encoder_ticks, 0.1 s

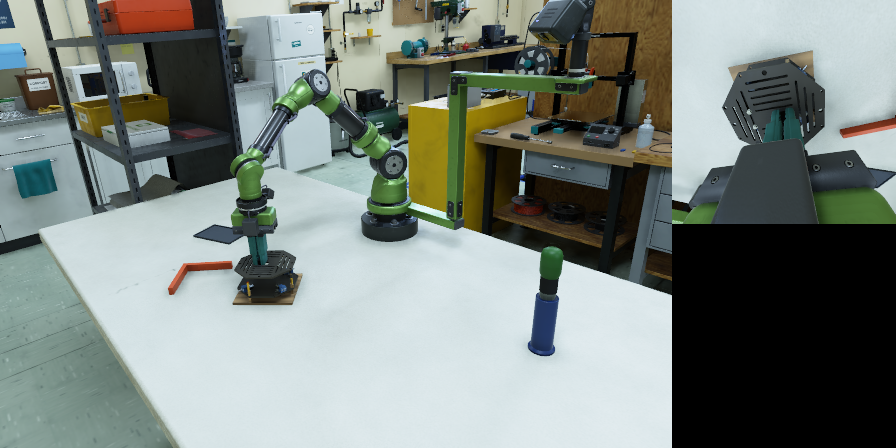R joints 21 39 36 91 -45 70 -42, 462 32 87, -1 -1 -100, 71 -70 0, 7. Camera 946 965 590, -56 -73 -38, -77 63 -6
2292,2489,2462,3083,1534,2845,1567,7

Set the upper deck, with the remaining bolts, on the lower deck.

2290,2497,2459,3087,1533,2832,1574,0
